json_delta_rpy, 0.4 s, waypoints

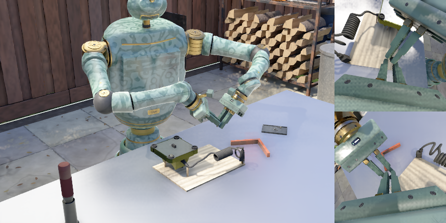R 488 139 908, 13 71 -69, 89 -39 -23, 7. L 483 159 888, 0 -64 -77, -98 -16 13, 14. Base. Camera 1804 -674 1623, -84 38 -40, 42 91 -2

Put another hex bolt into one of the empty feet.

{"right": {"position": {"x": 1.1, "y": -1.7, "z": 4.3}, "rotation": {"roll": 0.0, "pitch": -0.1, "yaw": 0.0}, "grip": 0.00}, "left": {"position": {"x": -0.7, "y": 4.1, "z": 1.1}}, "base": {"forward": 0.1, "left": 0.0, "turn_left": 0.0}}
